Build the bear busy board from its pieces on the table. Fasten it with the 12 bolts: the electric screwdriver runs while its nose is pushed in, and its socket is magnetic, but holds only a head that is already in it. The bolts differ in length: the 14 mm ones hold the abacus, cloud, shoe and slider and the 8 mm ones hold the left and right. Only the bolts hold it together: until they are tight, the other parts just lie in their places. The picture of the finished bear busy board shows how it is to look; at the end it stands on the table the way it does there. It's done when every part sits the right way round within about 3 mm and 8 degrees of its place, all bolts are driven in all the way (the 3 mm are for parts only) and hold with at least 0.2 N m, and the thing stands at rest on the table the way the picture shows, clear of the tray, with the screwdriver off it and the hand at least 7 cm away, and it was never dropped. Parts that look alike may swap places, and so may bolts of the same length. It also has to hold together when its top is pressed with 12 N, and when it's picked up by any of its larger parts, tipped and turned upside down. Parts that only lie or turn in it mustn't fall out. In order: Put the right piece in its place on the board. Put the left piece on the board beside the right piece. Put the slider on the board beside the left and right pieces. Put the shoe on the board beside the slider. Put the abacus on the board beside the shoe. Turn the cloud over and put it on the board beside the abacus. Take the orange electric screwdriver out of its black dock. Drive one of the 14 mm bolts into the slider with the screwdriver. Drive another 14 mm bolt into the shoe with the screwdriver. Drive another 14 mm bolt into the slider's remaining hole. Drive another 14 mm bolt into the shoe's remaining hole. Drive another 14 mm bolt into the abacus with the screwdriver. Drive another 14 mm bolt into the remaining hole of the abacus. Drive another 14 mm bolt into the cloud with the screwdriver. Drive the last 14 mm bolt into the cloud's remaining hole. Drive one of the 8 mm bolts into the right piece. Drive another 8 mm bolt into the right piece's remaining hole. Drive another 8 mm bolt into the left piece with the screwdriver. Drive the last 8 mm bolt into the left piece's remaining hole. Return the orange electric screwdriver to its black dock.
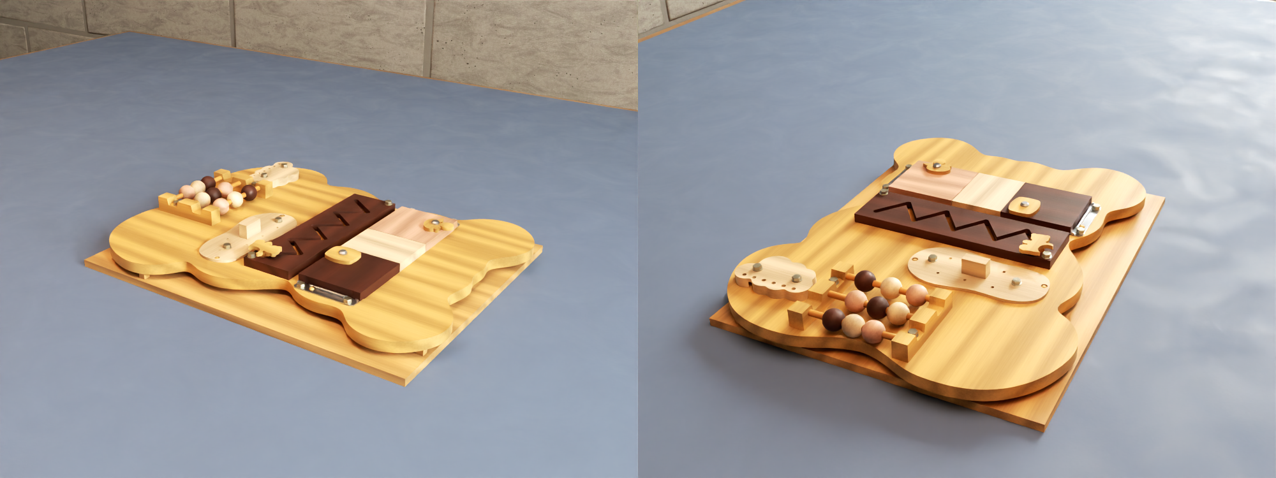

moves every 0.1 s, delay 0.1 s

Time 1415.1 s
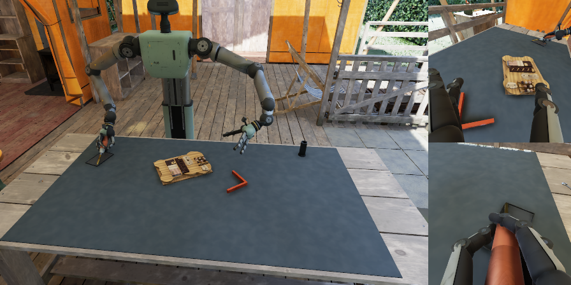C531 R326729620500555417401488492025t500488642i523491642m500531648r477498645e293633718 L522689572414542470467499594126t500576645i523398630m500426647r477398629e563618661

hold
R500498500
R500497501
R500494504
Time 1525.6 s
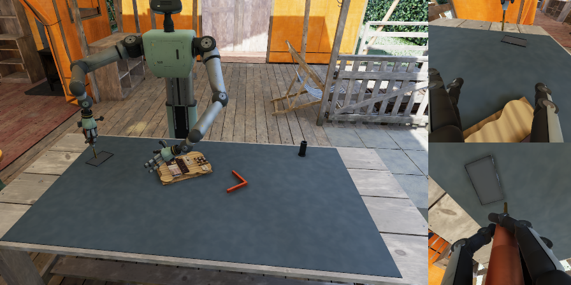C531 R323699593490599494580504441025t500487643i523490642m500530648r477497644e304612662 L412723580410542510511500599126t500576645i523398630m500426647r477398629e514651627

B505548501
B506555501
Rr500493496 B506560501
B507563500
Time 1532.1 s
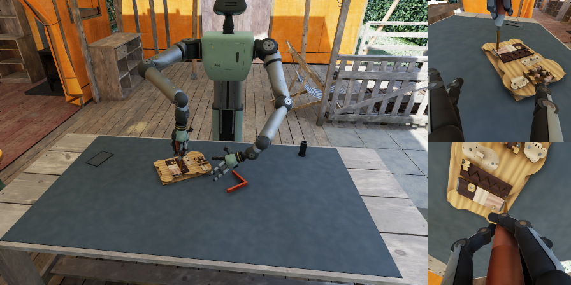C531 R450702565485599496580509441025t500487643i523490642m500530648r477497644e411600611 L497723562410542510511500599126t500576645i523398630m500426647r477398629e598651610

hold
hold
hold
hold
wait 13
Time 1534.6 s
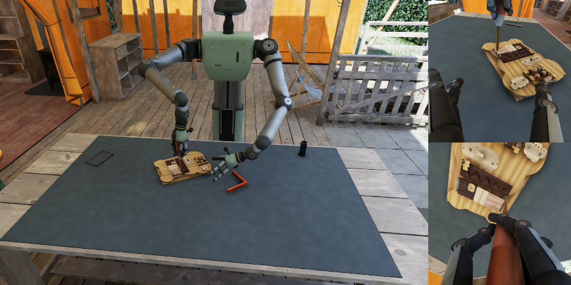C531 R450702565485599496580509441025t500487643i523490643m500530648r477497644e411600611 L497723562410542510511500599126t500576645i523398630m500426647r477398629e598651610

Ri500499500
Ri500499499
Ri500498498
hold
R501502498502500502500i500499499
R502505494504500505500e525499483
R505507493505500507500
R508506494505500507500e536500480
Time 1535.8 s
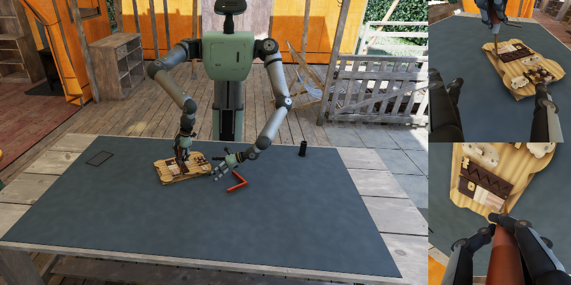C531 R452707562475597504578523442025t500487643i523490642m500530648r477497644e426599602 L498723562410542510511500599126t500576645i523398630m500426647r477398629e599651610

R501500500
R502500499
hold
R501499502
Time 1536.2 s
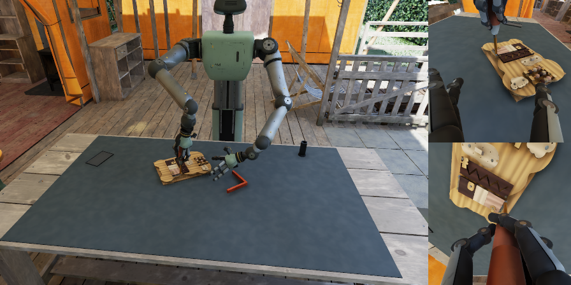C531 R452707561475597504579523442025t500488643i523490642m500530648r477497644e427598602 L497723562410542510511500599126t500576645i523398630m500426647r477398629e598650610

R500497502
R499497502499500499500
R497498503498500497500
R494498506497500495500
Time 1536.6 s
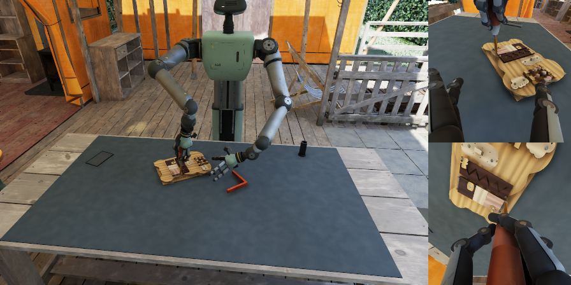C531 R452708562476597503579521442025t500488643i523490642m500530648r477497644e425598603 L497723562410542510511500599126t500576645i523398630m500426647r477398629e598650610

R491498508495500493500
R490499509494500492500
R493499507496500495500
R498498504
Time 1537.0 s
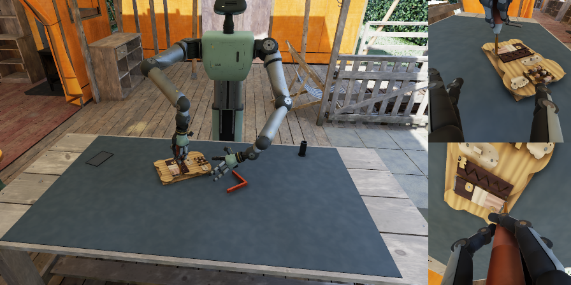C531 R449708564486599496580509441025t500488643i523490642m500530648r477497644e413597610 L497723562410542510511500599126t500576645i523398630m500426647r477398629e598650610

R501498502500500500500
R501498501
hold
hold
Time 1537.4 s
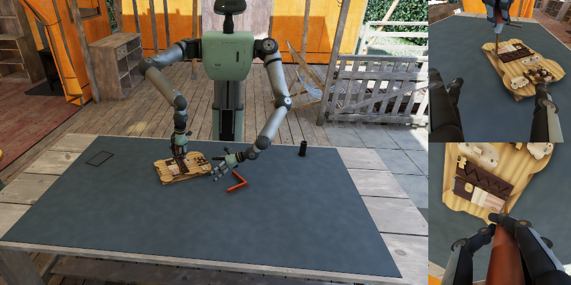C531 R449708564486599495580508441025t500488643i523490642m500530648r477497644e412597610 L498723562410542510511500599126t500576645i523398630m500426647r477398629e598650610

hold
hold
hold
hold
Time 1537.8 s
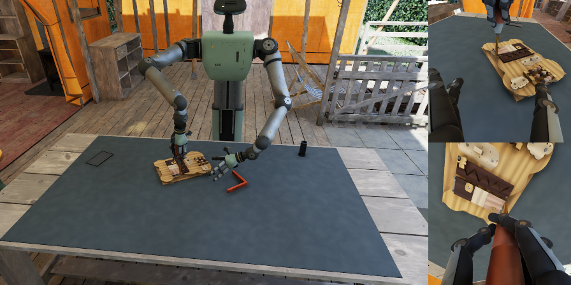C531 R448708565486599495580508441025t500488643i523490642m500530648r477497644e412597610 L497723562410542510511500599126t500576645i523398630m500426647r477398629e598650610

hold
hold
hold
hold
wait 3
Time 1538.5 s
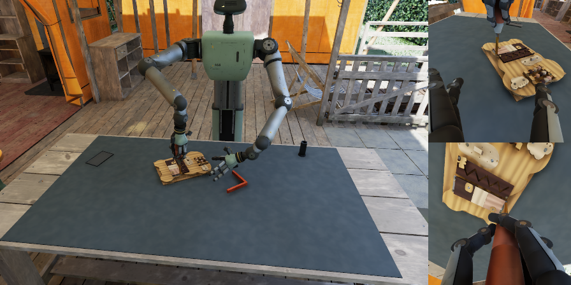C531 R449708565486599495580508441025t500488643i523490642m500530648r477497644e412597610 L497723562410542510511500599126t500576645i523398630m500426647r477398629e598650610

hold
hold
hold
hold
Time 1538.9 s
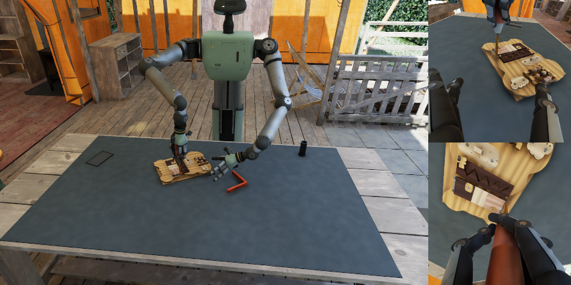C531 R449708565486599495580508441025t500488643i523490642m500530648r477497644e412597610 L497723562410542510511500599126t500576645i523398630m500426647r477398629e598650610

hold
hold
hold
hold
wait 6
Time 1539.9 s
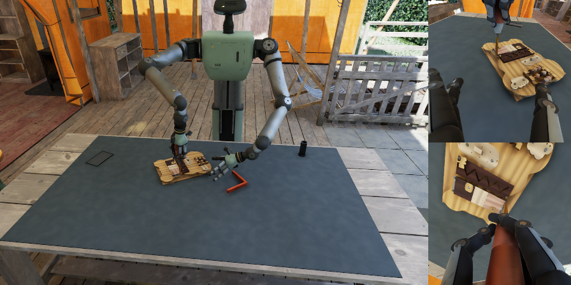C531 R449708565486599495580508441025t500488643i523490642m500530648r477497644e412597610 L497723562410542510511500599126t500576645i523398630m500426647r477398629e598650610

hold
hold
hold
hold
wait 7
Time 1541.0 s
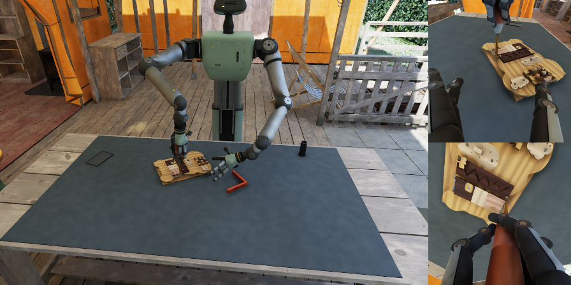C531 R449708565486599495580508441025t500488643i523490642m500530648r477497644e412597610 L497723562410542510511500599126t500576645i523398630m500426647r477398629e598650610

hold
R500500501
R500503501
R500504501
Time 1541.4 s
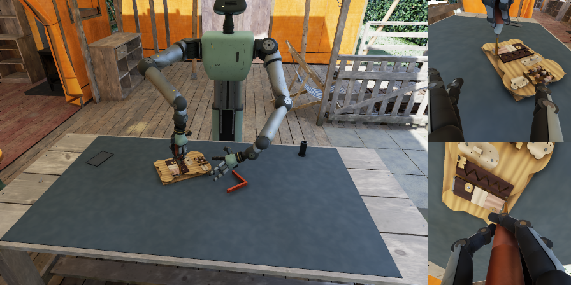C531 R448708564486599495580508441025t500488643i523490642m500530648r477497644e413598610 L497723562410542510511500599126t500576645i523398630m500426647r477398629e598650610

R501504502
R500504502
hold
R500503502
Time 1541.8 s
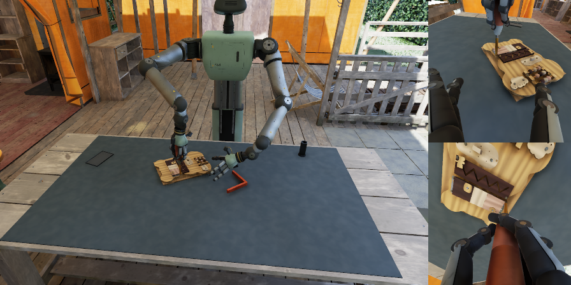C531 R449709564486599495580508441025t500488642i523490642m500530648r477497644e413598610 L498723562410542510511500599126t500576645i523398630m500426647r477398629e598650610

R500503502
R500503502
R500504502r500494497
hold
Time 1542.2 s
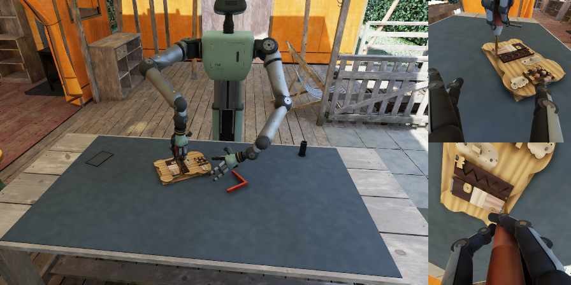C531 R449710564486599495580508441025t500488642i523490642m500530648r477497644e413598610 L497723562410542510511500599126t500576645i523398630m500426647r477398629e598650610

hold
hold
hold
R500504502
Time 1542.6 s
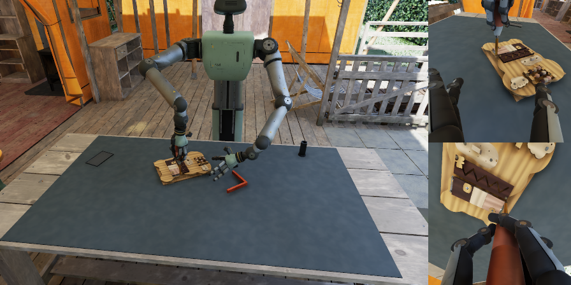C531 R449710564486599495580508441025t500488642i523490642m500530648r477497644e413598610 L497723562410542510511500599126t500576645i523398630m500426647r477398629e598650610

hold
hold
hold
R499504502
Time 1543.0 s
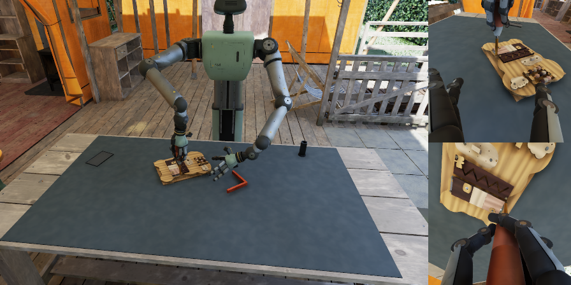C531 R449710564486599495580508441025t500488642i523490642m500530648r477497644e413599610 L497723562410542510511500599126t500576645i523398630m500426647r477398629e598650610

hold
hold
hold
hold
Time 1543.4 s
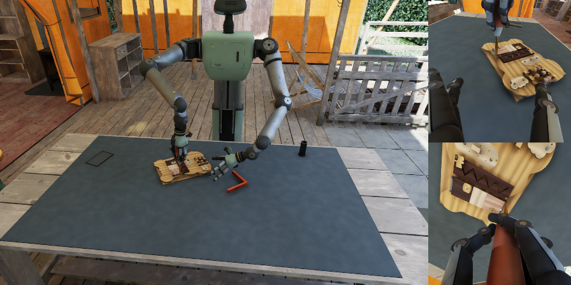C531 R449710564486599495580508441025t500488642i523490642m500530648r477497644e413599610 L498723562410542510511500599126t500576645i523398630m500426647r477398629e598650610

R500504502i500500501
hold
hold
Ri500499499
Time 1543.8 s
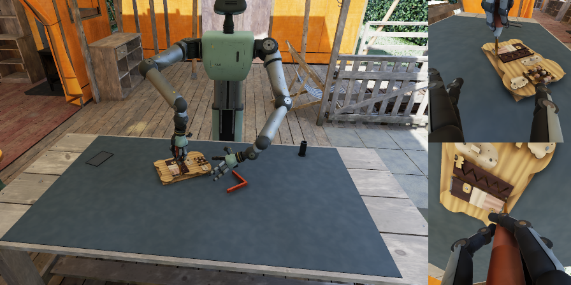C531 R449710564486599495580508441025t500488642i523491643m500530648r477497644e413599610 L498723562410542510511500599126t500576645i523398630m500426647r477398629e598650610

R499504502
hold
hold
hold
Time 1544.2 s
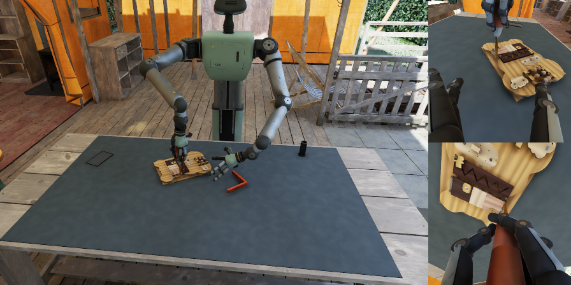C531 R449710564486599495580508441025t500488642i523490642m500530648r477497644e413599610 L498723562410542510511500599126t500576645i523398630m500426647r477398629e598650610

hold
R499504503i500501501
hold
hold
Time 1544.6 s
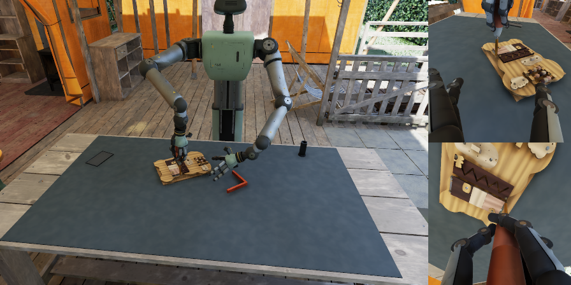C531 R449710564486599495580508441025t500488642i523490642m500530648r477497644e413599610 L498723562410542510511500599126t500576645i523398630m500426647r477398629e598650610

Ri500499500r500495498
Ri500499499
Rt500523487
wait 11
Ri500500501
hold
Rr500495497
Ri500499499
hold
hold
Rr500496498
Re493592534
hold
R493504504i500495496m500471492r500492495
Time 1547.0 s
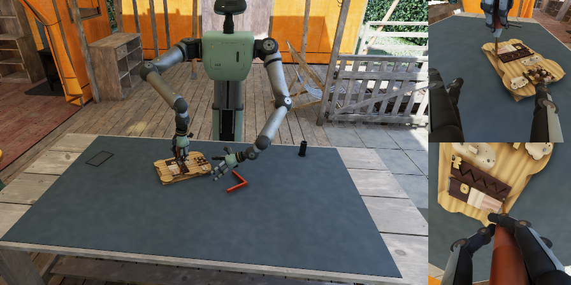C531 R451710564485599495581509442025t500486642i523489642m500529648r477495643e412612614 L497723562410542510511500599126t500576645i523398630m500426647r477398629e598650610

Rm500472492
hold
Ri500496498m500469491
hold
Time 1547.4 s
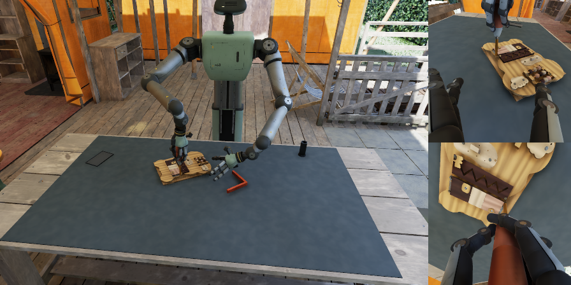C531 R449710564487599495580508441025t500488642i523489640m500530648r477495642e411621619 L498723562410542510511500599126t500576645i523398630m500426647r477398629e598650610

Ri500497499
Ri500496498
hold
hold
Rr500493497
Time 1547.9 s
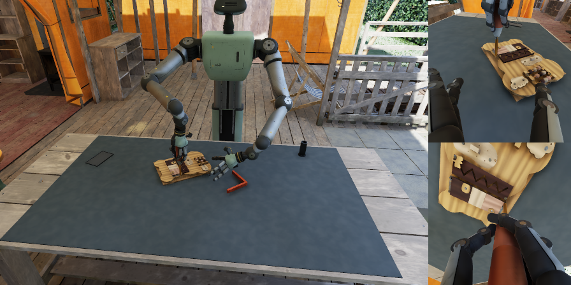C531 R449710564487599495580507441025t500488642i523489641m500530648r477495643e411621619 L498723562410542510511500599126t500576645i523398630m500426647r477398629e598650610

hold
hold
Rr500493496
hold
Rt500522488
Rm500469490
hold
hold
Ri500497498
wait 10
Ri500497499
hold
hold
Ri500497498
hold
hold
R498500503e502497497
R497497503501500500500r500494497e499492496
R493499500503500496500e495489498
R488501498505500492500e493488500
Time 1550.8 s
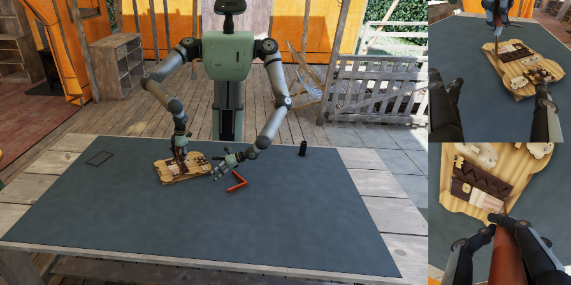C531 R449709564489599496581507441025t500488642i523489641m500530648r477495643e409618619 L498723562410542510511500599126t500576645i523398630m500426647r477398629e598651610

R483502496507500488500e493488501
R481504495507500486500e496490500
R481505494507500485500m500468490e500492497
R483506495507500486500e506493492
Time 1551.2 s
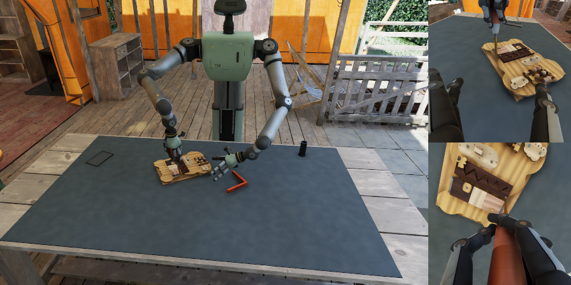C531 R443710561509600505581496441025t500488642i523489641m500530648r477495643e406613620 L497723562410542510511500599126t500576645i523398630m500426647r477398629e598650610

R485506496506500488500
R489504498505500491500e511497489
R493501500503500495500
R497494502 L501497501
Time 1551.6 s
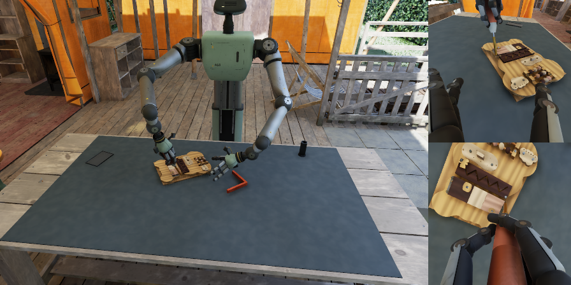C531 R437712559526596512579486440025t500488642i523489641m500530648r477495643e408612617 L497723562410542510511500599126t500576645i523398630m500426647r477398629e598651610

R500485503i500498499 L501488501
R501476502e498484497 L501480502
R503466500e497474495 L501478502
R503460499e497469495 L501479501
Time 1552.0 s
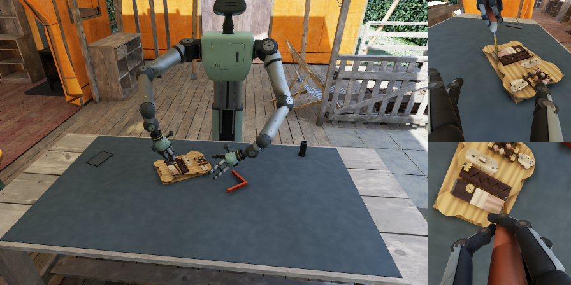C531 R437705560526596513579486440025t500487642i523489641m500530648r477495643e405605618 L497717562410542510511500599126t500576645i523398630m500426647r477398629e602649610

R501459499e497468496 L500480501
R500461499e498468497 L500479501
R500467501e499473498 L501479501
R501474502 L500481502e506498498
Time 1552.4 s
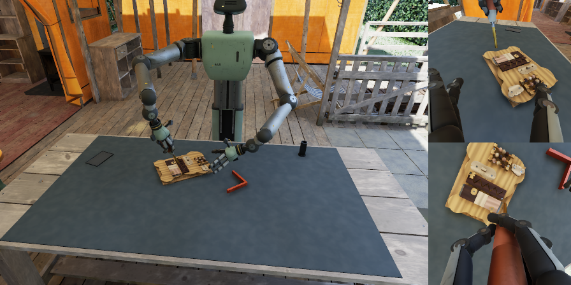C531 R437689559526596512579486441025t500487642i523489641m500530648r477495643e403592618 L497709561410542510511500599126t500576645i523398630m500426647r477398629e606648611

R501486502m500468489e503490497 L500489502
Le499501498
Re504497496 L500498500
Le499504498
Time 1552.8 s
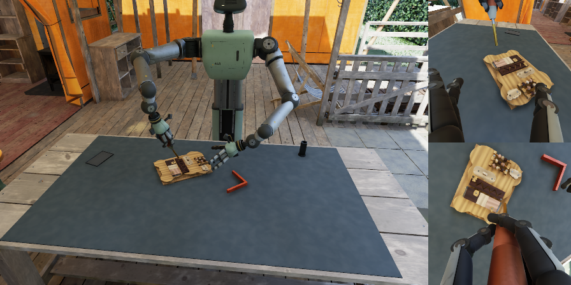C531 R437685559526596513579486440025t500487642i523489641m500530648r477495643e402590618 L497706562410542510511500599126t500576645i523398630m500426647r477398629e607647611

hold
hold
hold
hold
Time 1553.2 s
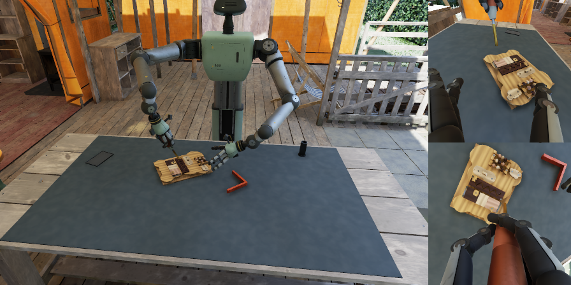C531 R437684559526596513579486440025t500487642i523489641m500530648r477495643e402589618 L497705561410542510511500599126t500576645i523398630m500426647r477398629e608648610

hold
hold
hold
Rr500495497
hold
hold
Rr500495498
Ri500499500
hold
hold
Ri500498499
hold
hold
hold
hold
hold
hold
hold
hold
hold
hold
hold
hold
hold
hold
hold
hold
hold
hold
hold
hold
hold
hold
hold
hold
hold
hold
hold
hold
hold
hold
hold
hold
hold
hold
hold
hold
hold
hold
hold
Rt500522488
hold
hold
hold
hold
hold
Rm500467488
hold
Rt500522489
hold
hold
hold
hold
hold
hold
hold
hold
hold
hold
hold
hold
hold
hold
hold
hold
hold
hold
hold
hold
hold
hold
hold
Rr500496498
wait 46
Ri500499499
hold
hold
hold
hold
hold
hold
hold
hold
Ri500499500
hold
hold
hold
hold
hold
hold
hold
hold
Ri500498499
hold
hold
hold
hold
hold
hold
hold
hold
hold
hold
hold
Rr500497499
hold
Rr500496498
hold
hold
hold
hold
hold
hold
hold
hold
hold
hold
hold
B500501502
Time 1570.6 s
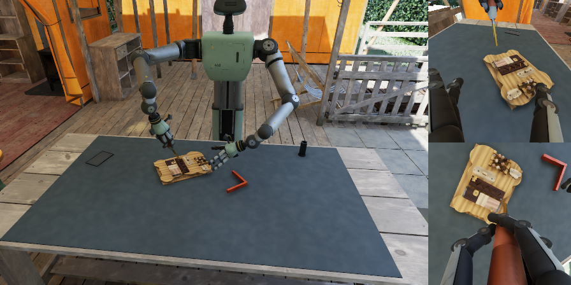C531 R437684559526596513579486440025t500487643i523490642m500530648r477496644e402589618 L497705562410542510511500599126t500576645i523398630m500426647r477398629e608648610

B501505509
B502512520
B502520533
B502527545
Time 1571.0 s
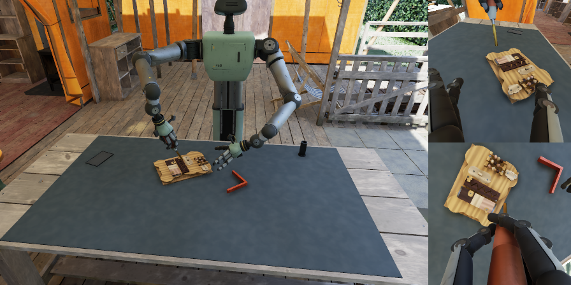C531 R449685553526596514582486445025t500487643i523489642m500530648r477496644e412589610 L509705559410543505505500600126t500576645i523398630m500426647r477398629e617648615

B503533555
B503539563
B503542568
B503544573
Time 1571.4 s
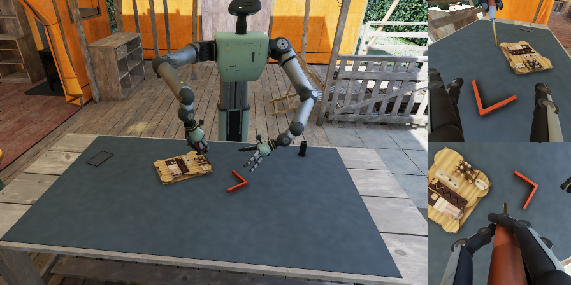C531 R494684539522596519591486462025t500487643i523489642m500530648r477496644e445589588 L551705556410542488486500599126t500576645i523398630m500426647r477398629e647648631

B503544575
B503543573
B503542570
B503539565
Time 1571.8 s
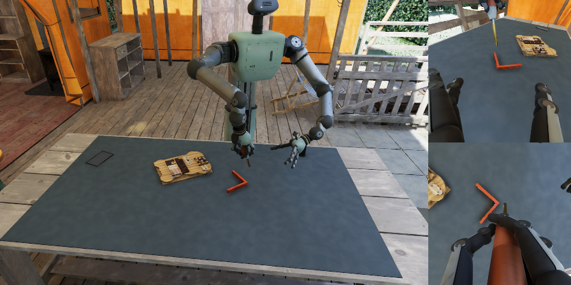C531 R548684534517596524598487483025t500487643i523489642m500530648r477496644e490589571 L600705564415542468464500593126t500576645i523398630m500426647r477398629e676648658

B503534557
B502528548
B502522537
B502515525
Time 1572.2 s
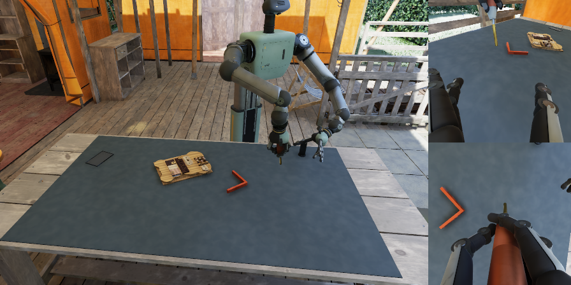C531 R585684538513596526599487498025t500487643i523489642m500530648r477496644e521589565 L632705575421542455451500587126t500576645i523398630m500426647r477398629e692648680

Rt500521489 B501507512
hold
L497499500
hold
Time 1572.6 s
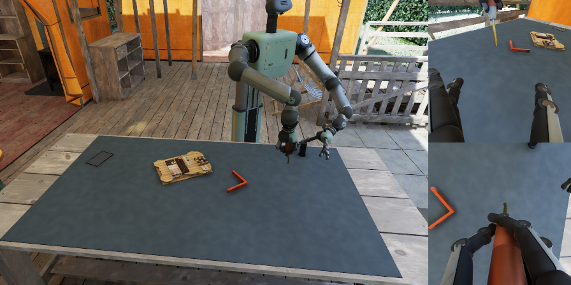C531 R589684539513596526599487500025t500487643i523489642m500530648r477496644e526589565 L635705577422542454449500586126t500576645i523398630m500426647r477398629e694648683

hold
hold
hold
hold
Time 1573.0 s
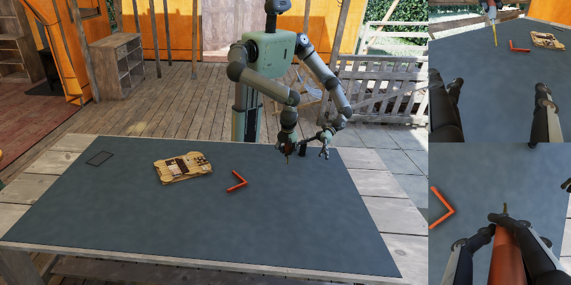C531 R589684539513596526599486500025t500487643i523489642m500530648r477496644e526589565 L636705577422542454449500586126t500576645i523398630m500426647r477398629e694648683

hold
hold
hold
hold
